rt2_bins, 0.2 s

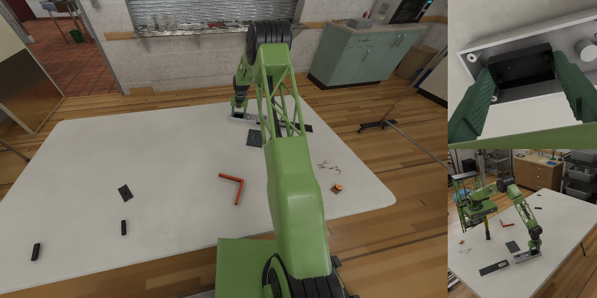R 988 128 25, 0 0 -100, -20 -98 0, 68. Base. Head 2 48. Camera 19 197 747, 67 2 -74, 3 -100 0

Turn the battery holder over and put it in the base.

0 128 128 128 128 128 128 51 128 128 128 128 128
